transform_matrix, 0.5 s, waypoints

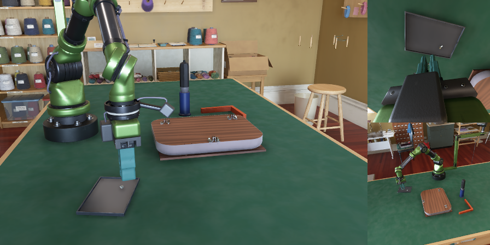R 182 -439 59, 0 0 -100, -15 99 0, 11. Camera 200 -1078 375, 15 94 -32, 99 -16 -1
matrix: -0.989 -0.149 0.001 0.182 -0.149 0.989 -0.001 -0.439 -0.001 -0.001 -1.000 0.059; gripper: 0.011

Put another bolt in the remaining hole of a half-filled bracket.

matrix: -0.656 -0.755 -0.003 0.267 -0.755 0.656 0.003 -0.387 -0.001 0.004 -1.000 0.091; gripper: 0.008
